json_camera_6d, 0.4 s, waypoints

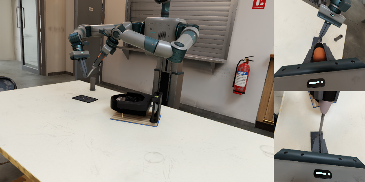R -338 -102 1459, 28 96 -2, -61 16 -78, 2. L -249 -174 1376, -57 59 56, 21 -56 80, 35. Base. Camera 475, 8 -96 -26
{"right": {"position": [-0.338, -0.102, 1.459], "rotation": [0.746, -0.226, -0.627, -0.606, 0.162, -0.779], "gripper": 0.002}, "left": {"position": [-0.249, -0.174, 1.376], "rotation": [-0.794, -0.575, -0.199, 0.206, -0.562, 0.801], "gripper": 0.035}, "base": [0.000, 0.000, 0.000]}

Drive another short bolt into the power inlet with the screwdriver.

{"right": {"position": [-0.337, -0.103, 1.458], "rotation": [0.745, -0.231, -0.626, -0.605, 0.161, -0.780], "gripper": 0.000}, "left": {"position": [-0.250, -0.174, 1.376], "rotation": [-0.626, -0.764, 0.155, 0.525, -0.267, 0.808], "gripper": 0.025}, "base": [0.000, 0.000, 0.000]}
